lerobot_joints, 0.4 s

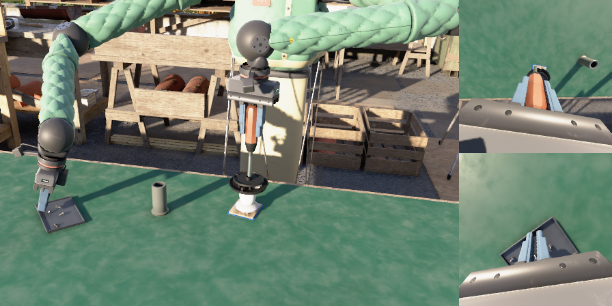R joints 57 52 -75 79 54 -78 101, 852 -521 30, 9 -28 -96, -94 -34 0, 7. L joints 88 29 -96 99 87 -83 56, 783 20 276, 1 0 -100, -24 -97 0, 29. Torso joints 781. Base. Camera 1753 144 668, -89 -16 -42, -19 98 3
{"right_j1.pos": 56.5, "right_j2.pos": 51.9, "right_j3.pos": -74.5, "right_j4.pos": 79.1, "right_j5.pos": 54.3, "right_j6.pos": -77.7, "right_j7.pos": 101.5, "right_grip.pos": 7, "left_j1.pos": 88.4, "left_j2.pos": 29.3, "left_j3.pos": -96.2, "left_j4.pos": 98.5, "left_j5.pos": 86.8, "left_j6.pos": -82.7, "left_j7.pos": 55.8, "left_grip.pos": 26, "t1.pos": 781.1, "forward.pos": 0.0, "left.pos": 0.0, "turn_left.pos": 0.0}

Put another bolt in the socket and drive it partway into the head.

{"right_j1.pos": 56.4, "right_j2.pos": 51.8, "right_j3.pos": -74.5, "right_j4.pos": 78.9, "right_j5.pos": 54.3, "right_j6.pos": -77.5, "right_j7.pos": 101.3, "right_grip.pos": 8, "left_j1.pos": 88.2, "left_j2.pos": 33.2, "left_j3.pos": -95.4, "left_j4.pos": 100.2, "left_j5.pos": 86.7, "left_j6.pos": -83.5, "left_j7.pos": 66.4, "left_grip.pos": 0, "t1.pos": 780.9, "forward.pos": 0.0, "left.pos": 0.0, "turn_left.pos": 0.0}
